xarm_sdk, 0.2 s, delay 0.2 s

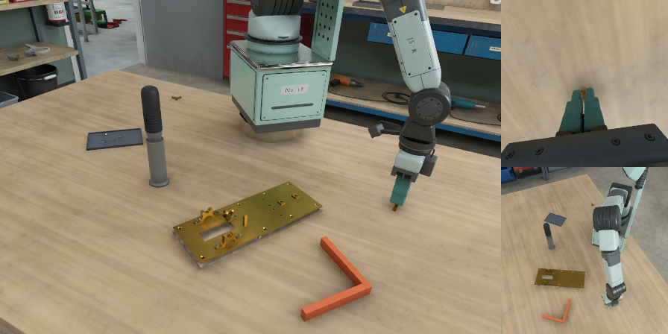R -135 442 29, 1 0 -100, -77 -63 0, 8. Camera 400 960 506, -28 -80 -53, -95 31 4
arm.set_servo_cartesian([-135.1, 442.3, 28.8, -179.9, -0.4, -50.7])
arm.set_gripper_position(72)

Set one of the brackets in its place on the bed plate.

arm.set_servo_cartesian([-135.1, 442.4, 31.5, -179.9, -0.4, -50.7])
arm.set_gripper_position(4)
